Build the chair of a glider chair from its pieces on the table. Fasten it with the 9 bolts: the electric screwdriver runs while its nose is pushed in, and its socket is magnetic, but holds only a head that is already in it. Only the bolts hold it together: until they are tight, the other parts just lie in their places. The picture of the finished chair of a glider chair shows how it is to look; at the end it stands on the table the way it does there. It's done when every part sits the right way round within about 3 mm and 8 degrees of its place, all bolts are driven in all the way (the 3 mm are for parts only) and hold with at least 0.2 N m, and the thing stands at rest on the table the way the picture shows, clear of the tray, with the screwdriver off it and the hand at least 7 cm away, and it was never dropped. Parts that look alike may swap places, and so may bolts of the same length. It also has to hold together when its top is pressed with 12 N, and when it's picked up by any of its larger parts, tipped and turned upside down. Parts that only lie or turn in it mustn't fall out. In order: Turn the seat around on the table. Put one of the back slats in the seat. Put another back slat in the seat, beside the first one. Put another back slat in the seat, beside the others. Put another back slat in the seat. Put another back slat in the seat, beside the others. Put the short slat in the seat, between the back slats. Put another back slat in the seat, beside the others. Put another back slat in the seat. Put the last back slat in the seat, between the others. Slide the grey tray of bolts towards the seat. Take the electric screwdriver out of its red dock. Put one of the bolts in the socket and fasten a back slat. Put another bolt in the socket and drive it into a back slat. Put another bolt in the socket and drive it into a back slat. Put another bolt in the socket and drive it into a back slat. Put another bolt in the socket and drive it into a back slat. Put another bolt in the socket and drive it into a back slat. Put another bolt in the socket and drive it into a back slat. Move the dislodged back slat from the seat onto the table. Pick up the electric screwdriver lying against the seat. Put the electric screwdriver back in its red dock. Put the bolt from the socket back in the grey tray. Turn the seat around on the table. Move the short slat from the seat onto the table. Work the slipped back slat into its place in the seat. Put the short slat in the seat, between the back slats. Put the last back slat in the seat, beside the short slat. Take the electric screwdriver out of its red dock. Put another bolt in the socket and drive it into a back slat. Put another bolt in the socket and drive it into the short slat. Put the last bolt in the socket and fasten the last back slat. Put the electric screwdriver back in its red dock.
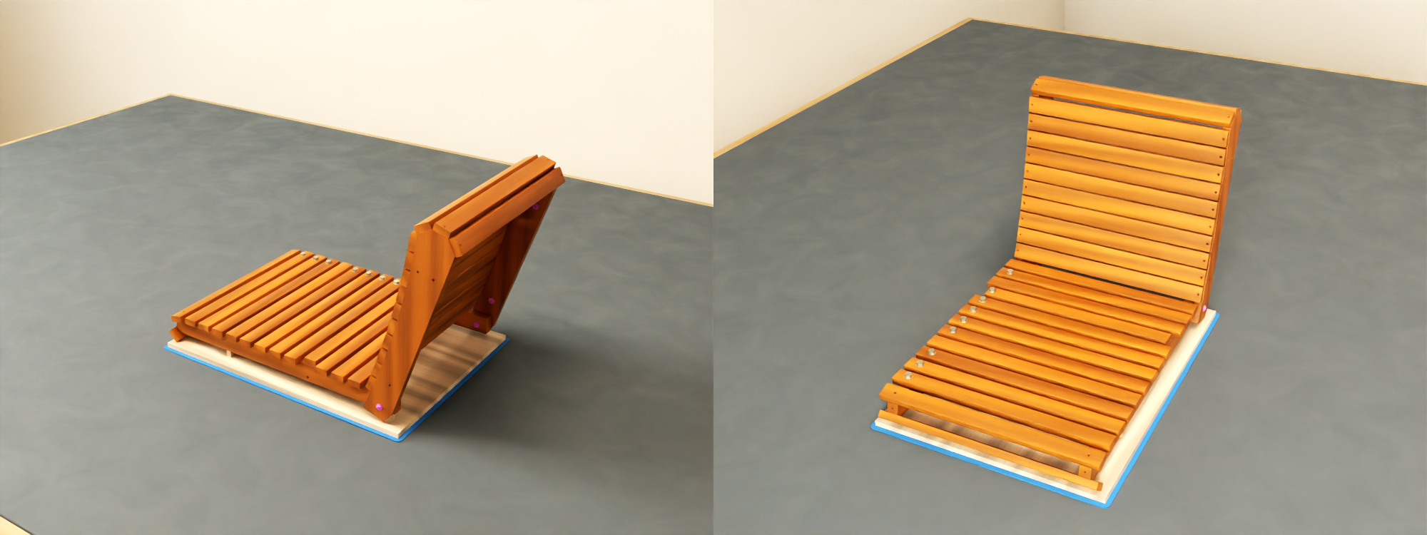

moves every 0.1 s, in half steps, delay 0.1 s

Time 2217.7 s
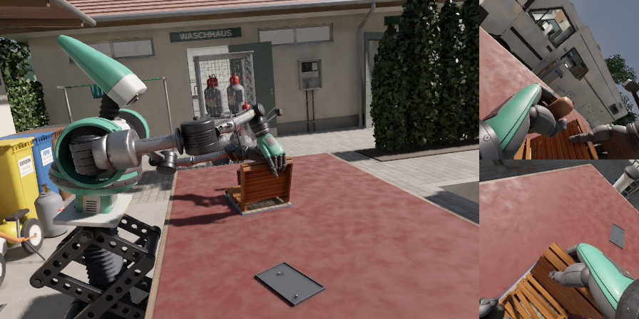C513 R530581545499592538553533422000t524543625i520565623m505550625r488552620l472603603e472534474 L530572573537500407407499463018t515471625i521437626m504437625r487437621l472434610e409585628

R501500498 L498500511
Rt498545471m501486492 L499500509
Rt498545472m501484492r500499500 L501500510
L500498512
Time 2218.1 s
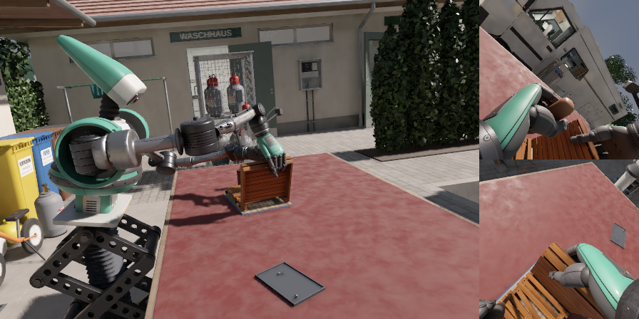C513 R530580545498592540553535423000t524543625i520566623m504550625r488554620l472603603e472534473 L530572574537499407407499463020t515472625i521437626m504437625r487437621l473433610e408585628

Rt499545472r500499500
Rr500501500
hold
hold
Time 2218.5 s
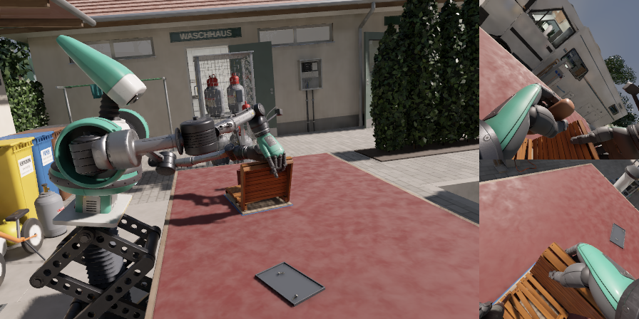C513 R530580545498592539553534422000t524543625i520566623m503549625r488554621l472603603e472534474 L530571575537499407407499463021t514473625i521437626m504437625r487437621l472431610e408585627

Rr500498499
hold
L499502502
hold
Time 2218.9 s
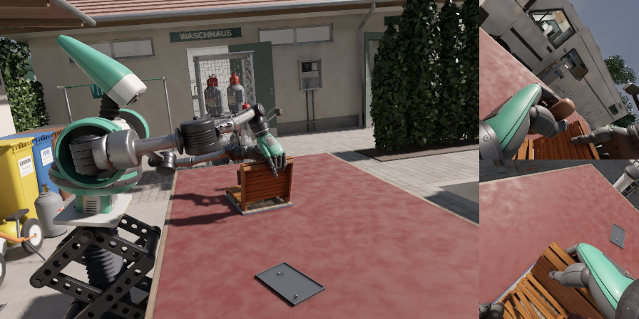C513 R530580545499592539553534422000t524543625i520566623m503549625r488554620l472603603e472534473 L530571575537499407407499463020t515473625i521437626m504437625r487437621l473431610e408585627

hold
hold
hold
hold
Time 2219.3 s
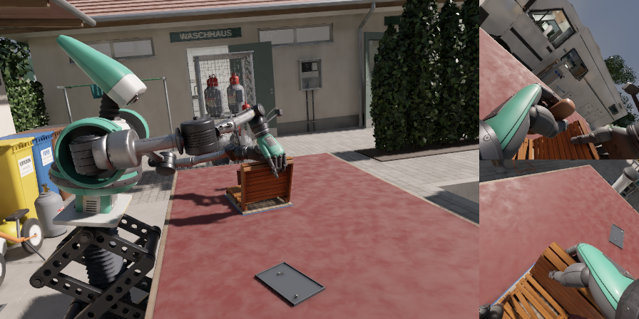C513 R530581544499593538553533422000t524543625i520566623m503549625r488553620l472603603e472534474 L530571575537499407407499463021t515473625i521437626m504437625r487437621l473430610e408585627

hold
hold
Rr500501500
hold
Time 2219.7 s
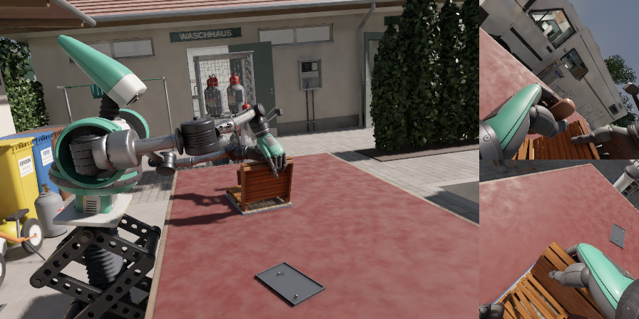C513 R530581544498592539553534423000t524543625i520566623m503549625r488553620l472603603e472534473 L530571575537499407407500463020t515473625i521437626m504437625r487437621l473431610e408585627

Rr501500500
Rr501498500
hold
hold
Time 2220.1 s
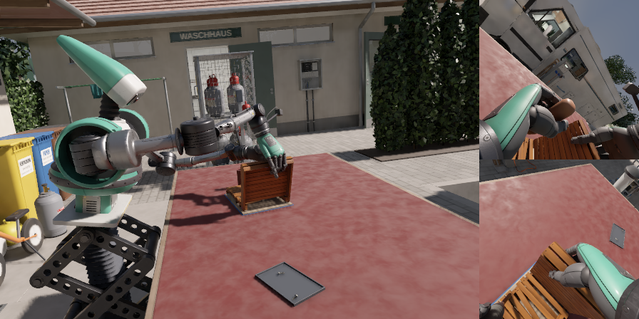C513 R530580544498592540553534423000t524543625i520566623m503550625r488555621l472603603e472534473 L530571575537499407407499463020t515473625i521437626m504437625r487437621l473430610e408585627

Rr500498499
Rm502487493r500499500
Rm502485493
Rr500501500
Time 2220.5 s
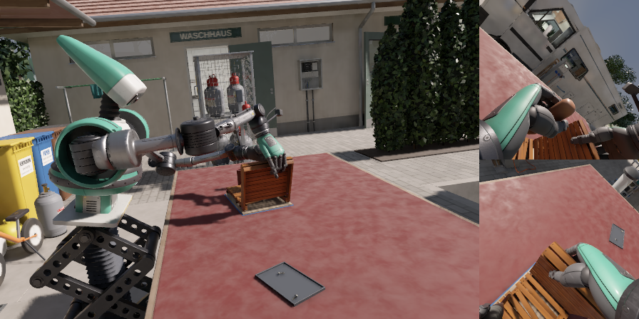C513 R530581544499592539553533422000t524543625i520565622m503549625r488554620l472603603e472534473 L530571575537499407407500463020t515473625i521437626m504437625r487437621l473430610e408585627

Rm502484492r500502500
hold
Rr500498499
Rr500496499
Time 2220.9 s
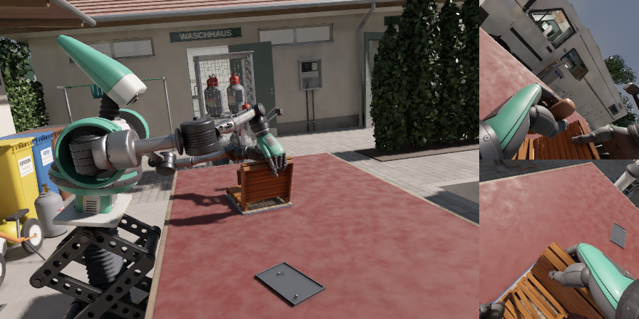C513 R530580544498592540553535423000t524543625i520566623m503550625r488556621l472603603e472534473 L530571575537499407407499463020t514473625i521437626m504437625r487437621l473430610e408585627

hold
Rr500499500 Ll500505499
Rr500504501
hold
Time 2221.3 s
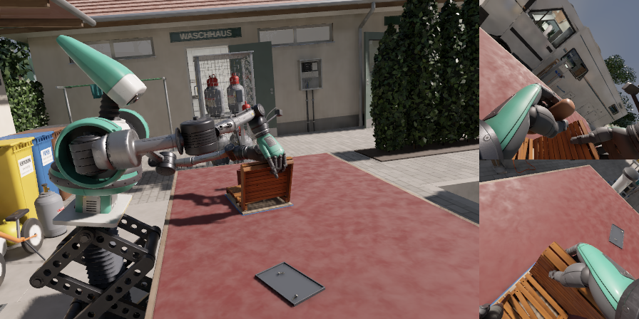C513 R530581544499593538553532422000t524543625i520566623m503549625r488552620l472603603e472534474 L530571575537499407407499463020t515473625i521437626m504437625r487437621l473430610e408585627

Rr500502501
Rr501497499 Ll499505500
Rm502486492r501496498
Rm502486493r500498499
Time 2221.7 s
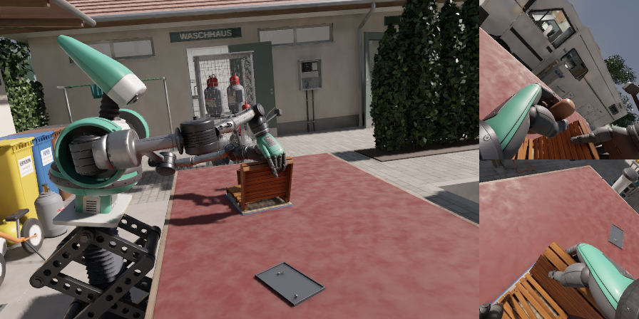C513 R530581545499593538553533422000t525543625i520565623m503549625r488555621l472603603e472534474 L530571575537499407407499463020t515473625i521437626m504437625r487437621l473431609e408585627

Rm502485493r500497499
Rm501486493
Rm501485493
Rr500502501
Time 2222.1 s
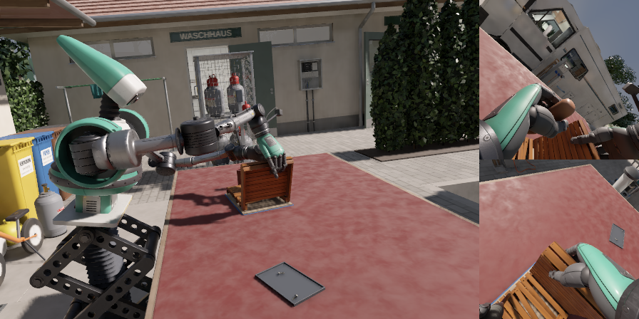C513 R530580545498592539553534423000t524543625i520566623m504550625r488552620l472603603e472534473 L530571575537499407407499463021t515473625i521437626m504437625r487437621l473430610e408585627

Rm501484492
hold
hold
Rr500499500
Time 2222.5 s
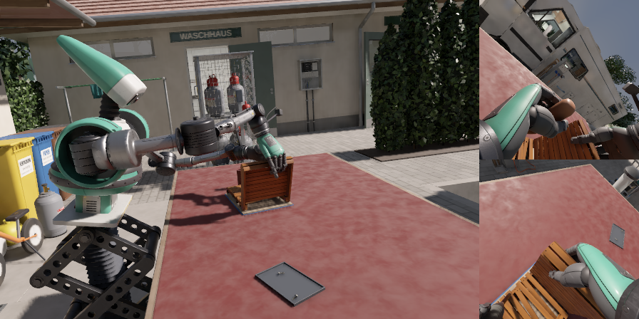C513 R530580545498592539553534422000t524543625i520566623m504550625r488554621l472603603e472534473 L530571575537499407407500463020t515473625i521437626m504437625r487437621l473430610e408585627

hold
hold
Rr500501500
Rr500502500
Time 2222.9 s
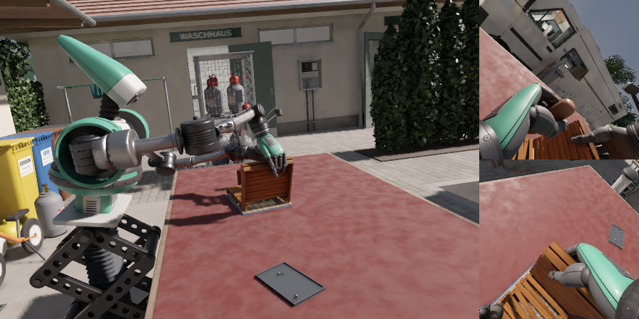C513 R530581544499592538553533422001t525542625i520567623m504550625r488554621l472603603e472534474 L530571575537499407407500463021t515473625i521437626m504437625r487437621l473430610e408585627

hold
Rm501486492r500498499
Rm501484493r500496499
hold
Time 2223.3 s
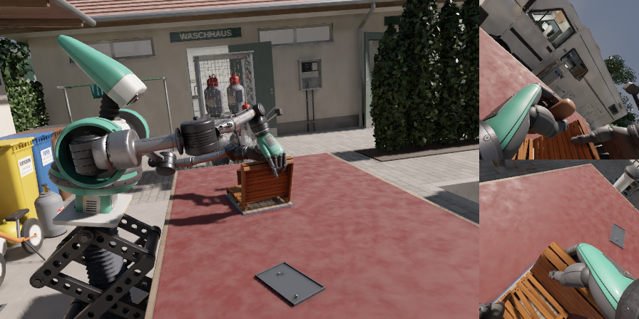C513 R530580544499592539553534422000t525543625i520567623m504550625r488555621l472603603e472534473 L530571575537499407407500463021t514473625i521437626m504437625r487437621l473430610e408585627

Rm501484493r500499500
Rr500504501
hold
Rr500502501
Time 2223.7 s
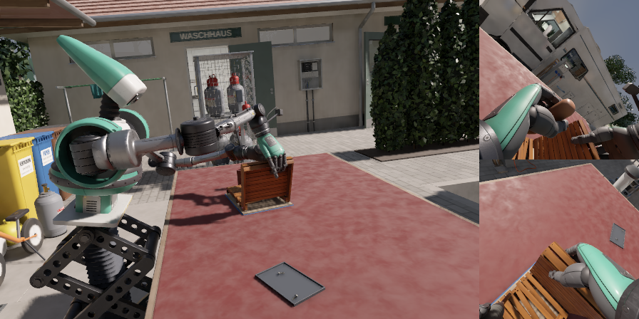C513 R530580545498592540553534423000t524543625i520566623m504550626r488553620l472603603e472534473 L530571575537499407407500463021t515473625i521437626m504437625r487436621l473431610e408585627

Rr500497499
hold
Rt498544472m502486492r500498499
Rr500501500
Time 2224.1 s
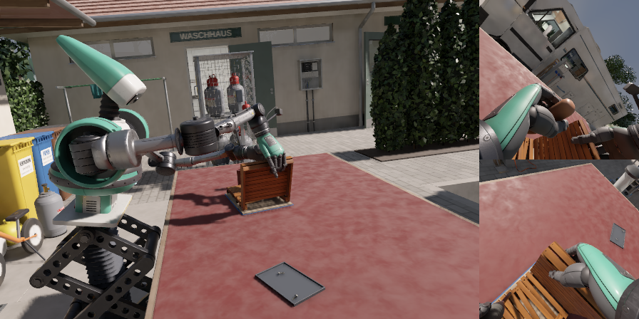C513 R530580544498592540553534423001t525543625i520567623m504550626r488553620l472603603e472534473 L530571575537499407407500463020t515472625i521437626m504437625r487437621l473431610e408585627

Rt498545472m502484493
Rm503485493r501499500
Rr501497499
Rm502486492
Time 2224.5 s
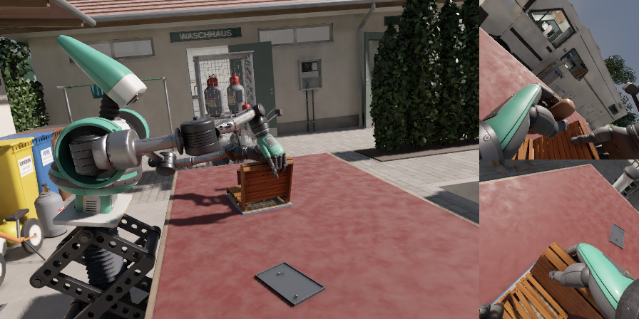C513 R530580544499592539553533422001t525543625i520567623m503550626r488554620l472603603e472534474 L530571575537499407407500463021t514473625i521437626m504437625r487437621l473430610e408585627

Rm503484492
Rm502485493
Rr499500500
hold
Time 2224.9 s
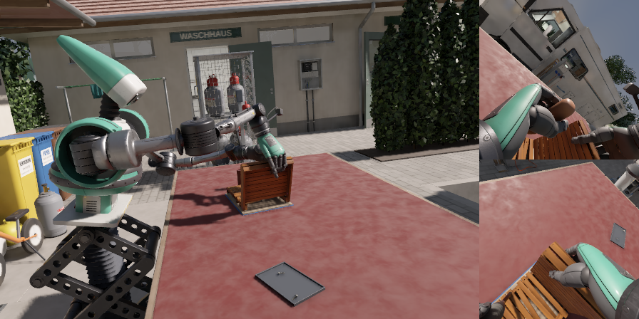C513 R530580544498592540553535423000t524543625i520566623m503550626r488553620l472603603e472534473 L530571575537499407407500463021t515473625i521437626m504437625r487437621l473430610e408585627

Rr500501500
Rm501484492r500502501
Rr500501501
Rr500499500
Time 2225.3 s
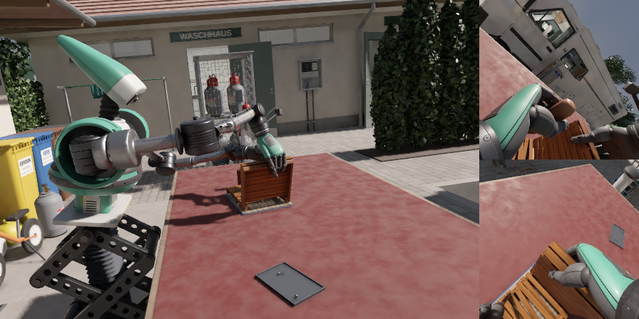C513 R530581544499592539553533422000t525543625i520565623m504549626r488553620l472603603e472534474 L530571575537499407407500463021t514473625i521437626m504437625r487437621l473430610e408585627

Rr500499500
Rr500501500
Rr500502501
Rm501486492
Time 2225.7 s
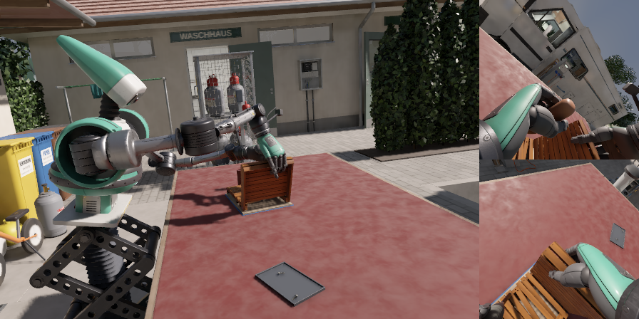C513 R530580544498592540553535423000t525543625i520567623m504550626r488554621l472603603e472534473 L530571575537499407407500463020t515473625i521437626m504437625r487436621l473430610e408585627

Rm501484492r501500500
hold
Rr500499499
Rr500498499
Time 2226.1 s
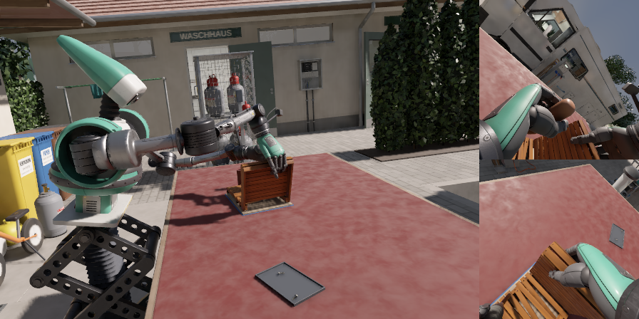C513 R530581544499592539553534422001t525543625i520567623m504550626r488555621l472603603e472534473 L530571575537499407407499463020t515473625i521437626m504437625r487437621l473430610e408585627

hold
Rt498546471
hold
Rt498545472
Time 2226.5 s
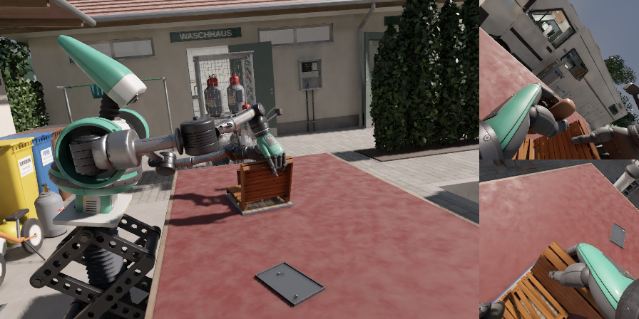C513 R530580544498592540553534422000t525543625i520566623m504550626r488553620l472603603e472534473 L530571575537499407407500463021t515473625i521437626m504437625r487436621l473430610e408585627

hold
hold
hold
L501502503501506503500
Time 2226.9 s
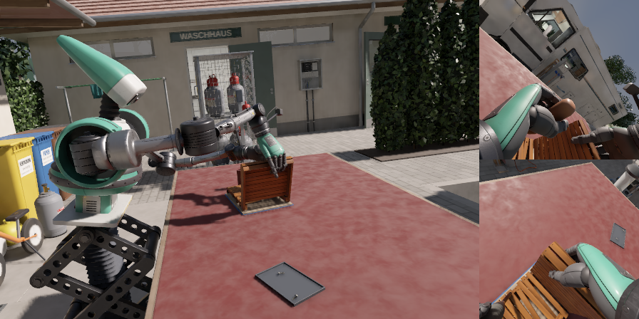C513 R530580544499592540553534422000t525543625i520566623m504550626r488553620l472603603e472534473 L530571575537499407407500463020t515473625i521437626m504437625r487436621l473431610e408585627

L503502507499512502500
L503502507499516502500
L501502506500518500500
Ri501490498 L503500507502518501500
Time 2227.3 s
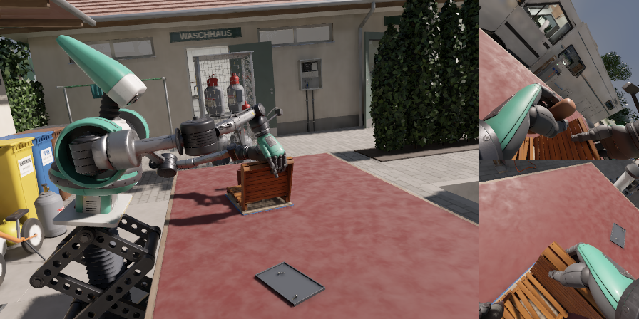C513 R530581544498592539553534422000t525543625i520566623m504550626r488553620l472603603e472534473 L530572575531499405405499469021t515473625i521437626m504437625r487436621l473430610e410587624

Rt498545471i501488497m501485492 L505500508502520501500
Rt498545472m501483492 L506500506501520503500
Rt498545472m501485492 L506498509499520502500
Ri500490498m502484492 L505498508499516502500
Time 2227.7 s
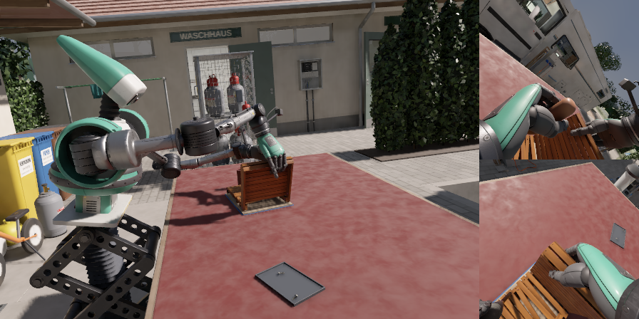C513 R530580544498592540553535423000t525544625i520565622m504550626r488553620l472603603e472534473 L531572576517499402401500483021t515473625i521437626m504437625r487436621l473431610e415587621

L503498507500514500500
L502500504502512501500
Rm502485493 L504500505502512501500
L504500505501512503500
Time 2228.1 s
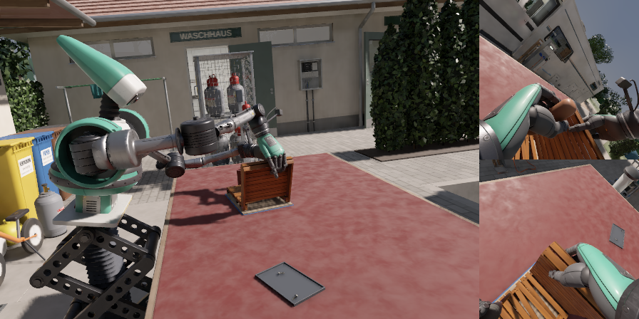C513 R530581544499593538553533422000t525543625i520566622m503549625r488554620l472603603e472534474 L531572577507499400400500493022t515475625i521437626m504437625r487436621l472431610e420586619

L504500505501510503500
L502498504501506503500
Rm501484492
Lr500501500
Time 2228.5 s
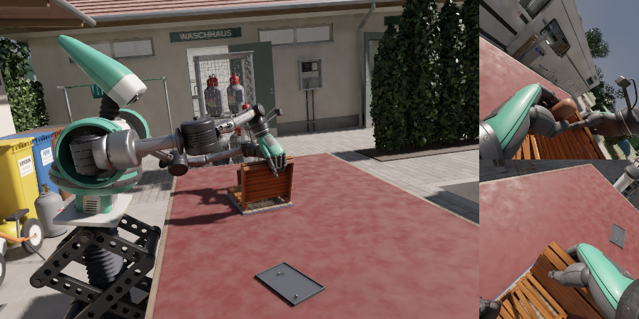C513 R530581545499592538553533422000t526543625i520566622m504550626r488553620l472603603e472534474 L531572577500499400400499500022t514474625i521437626m504437625r487436621l473431610e424584618

hold
hold
hold
hold
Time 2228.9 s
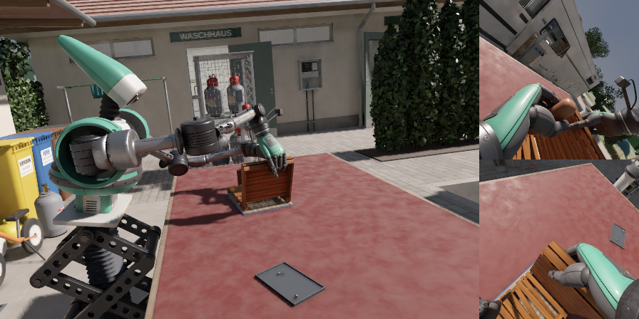C513 R530581544499592539553534422000t525543625i520565622m504550626r488553620l472603603e472534473 L531572577500499400400499500021t514474625i521437626m504437625r487436622l472430610e424584618

hold
hold
R500502500t497545471m501486492
Rt497544472
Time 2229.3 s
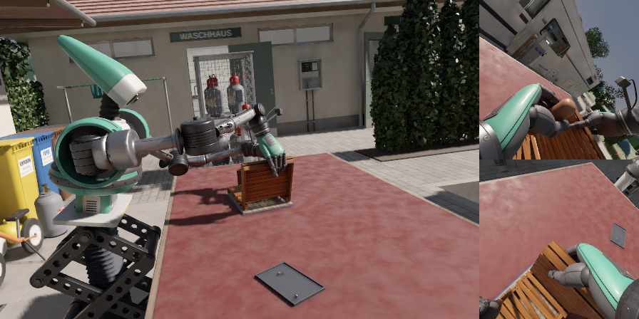C513 R530580545498591540553535423000t525544625i520566622m504550626r488553620l472603603e472534473 L531572577500499400400500500022t515474625i521437626m504437625r487436622l473431610e424584618

Rm501484492
Rm502485493
Rt498545472
Rt498545472
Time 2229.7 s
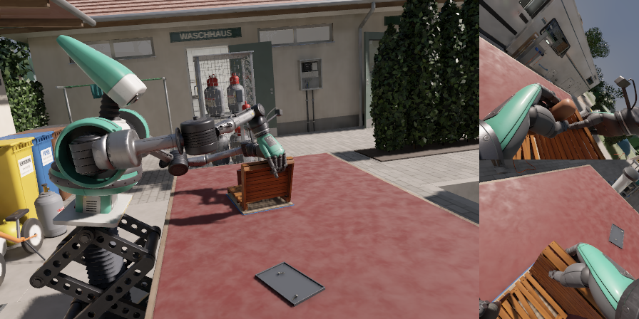C513 R530581544499592538553533422000t525543625i520565622m504549625r488553620l472603603e472534474 L531572577500499400400499500022t515474625i521437626m504437625r487436622l473431610e424584618

hold
hold
hold
Rm502485493
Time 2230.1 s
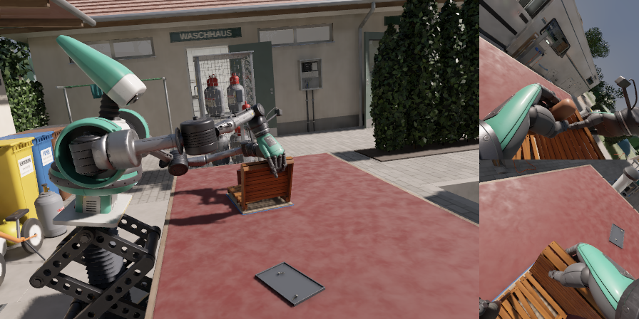C513 R530580544499592539553534422000t525543625i520566622m503550625r488555621l472603603e472534473 L531572577500499400400499500022t515474625i521437626m504437625r487436622l473431610e424584618

hold
hold
hold
hold
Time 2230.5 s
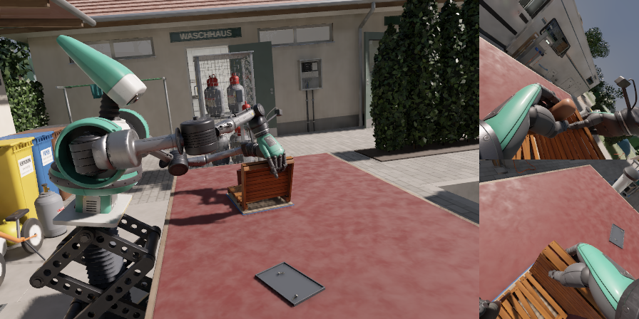C513 R530580545498592539553534423000t525543625i520566622m504550626r488553620l472603603e472534473 L531572577500499400400500500021t515474625i521437626m504437625r487436622l473431610e424584618

Rm501484492
Rm501486492
Rm501484492
hold
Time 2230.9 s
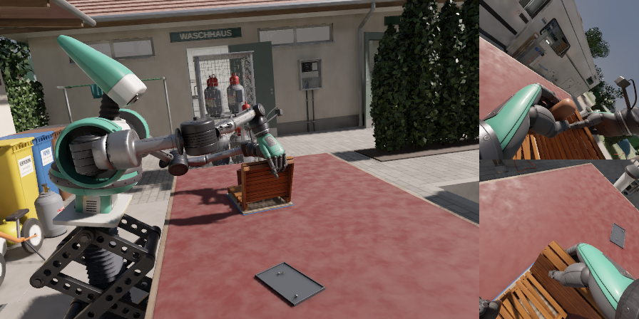C513 R530581544499592539553534422000t525543625i520565622m504549625r488553620l472603603e472534473 L531572577500499400400499500021t515474625i521437626m504437625r487436622l473431610e424584618

hold
hold
hold
hold
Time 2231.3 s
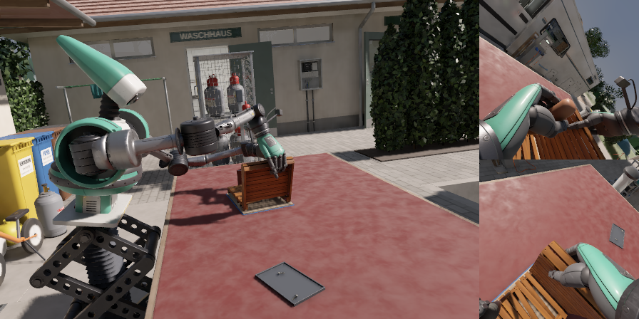C513 R530581545499593538553532422000t526543625i520567622m504550626r488553620l472603603e472534474 L531572577500499400400499500020t515473625i521437626m504437625r487436622l473432610e423584618

hold
Ri501491499
Ri501489498
hold
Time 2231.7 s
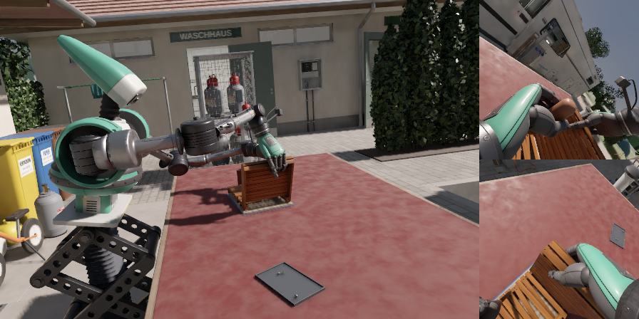C513 R530580545498592540553535423000t525543625i520566623m504550626r488553620l472603603e472534473 L531572577500499400400499500021t515473625i521437626m504437625r487436622l473431610e423584618

Rm501485492
Lt500496499
hold
Rm501487493
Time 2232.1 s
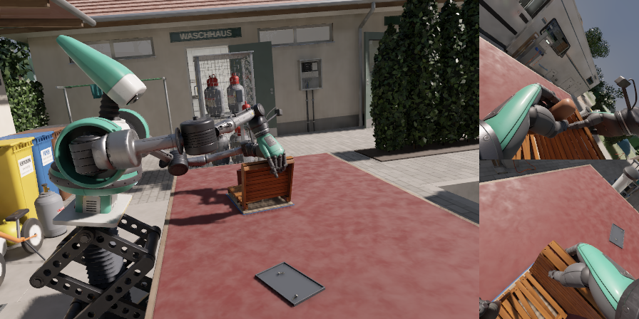C513 R530581545499593538553532422000t525543625i520567623m504549625r488553620l472603603e472534474 L531572577500499400400499500021t514474625i521437626m504437625r487436622l473430610e424584618

Rm501484492
hold
Rm501485493
Rm501484492
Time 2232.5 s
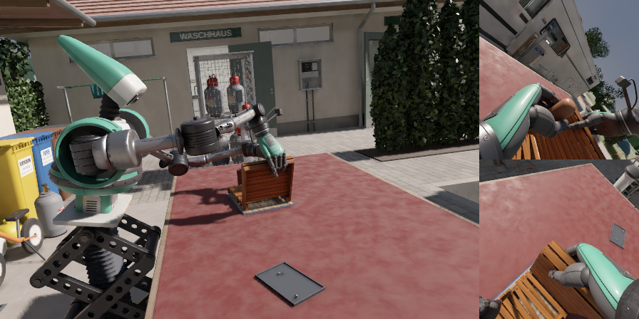C513 R530580545498592540553534422000t525543625i520567623m504550626r488553620l472603603e472534473 L531572577500499400400499500021t514473625i521437626m504437625r487436622l473431610e424584618

hold
hold
hold
Ri500490498
